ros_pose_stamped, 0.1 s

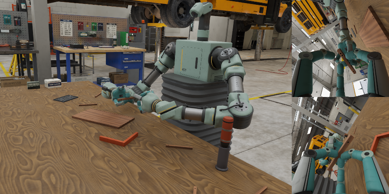R 497 5 164, 3 100 4, -2 4 -100, 6, tips 0 -15 133, 7 6 131, -7 6 131. L 452 20 174, 0 -100 -1, 0 1 -100, 30, tips 0 23 132, 20 -12 132, -20 -11 132. Base. Camera 1080 1015 502, -54 -80 -27, -83 55 4
right_pose: {position: {x: 0.4965, y: 0.0052, z: 0.1644}, orientation: {x: -0.691, y: 0.018, z: -0.003, w: 0.722}}
right_gripper: {position: 0.0061}
right_thumb: {thumb_x: 0.0000, thumb_y: -0.0151, thumb_z: 0.1326}
right_index: {index_x: 0.0071, index_y: 0.0058, index_z: 0.1309}
right_middle: {middle_x: -0.0067, middle_y: 0.0059, middle_z: 0.1307}
left_pose: {position: {x: 0.4520, y: 0.0197, z: 0.1738}, orientation: {x: -0.003, y: 0.710, z: -0.704, w: 0.000}}
left_gripper: {position: 0.0301}
left_thumb: {thumb_x: 0.0000, thumb_y: 0.0229, thumb_z: 0.1324}
left_index: {index_x: 0.0199, index_y: -0.0116, index_z: 0.1324}
left_middle: {middle_x: -0.0203, middle_y: -0.0115, middle_z: 0.1324}
base: {forward: 0.0000, left: 0.0000, turn_left: 0.000}

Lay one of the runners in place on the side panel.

right_pose: {position: {x: 0.5001, y: -0.0047, z: 0.1603}, orientation: {x: -0.710, y: 0.010, z: -0.010, w: 0.704}}
right_gripper: {position: 0.0000}
right_thumb: {thumb_x: 0.0000, thumb_y: -0.0041, thumb_z: 0.1246}
right_index: {index_x: 0.0060, index_y: -0.0030, index_z: 0.1269}
right_middle: {middle_x: -0.0061, middle_y: -0.0029, middle_z: 0.1277}
left_pose: {position: {x: 0.4166, y: 0.0692, z: 0.1677}, orientation: {x: 0.002, y: 0.759, z: -0.651, w: -0.001}}
left_gripper: {position: 0.0133}
left_thumb: {thumb_x: 0.0000, thumb_y: 0.0149, thumb_z: 0.1284}
left_index: {index_x: 0.0099, index_y: -0.0055, index_z: 0.1264}
left_middle: {middle_x: -0.0103, middle_y: -0.0065, middle_z: 0.1265}
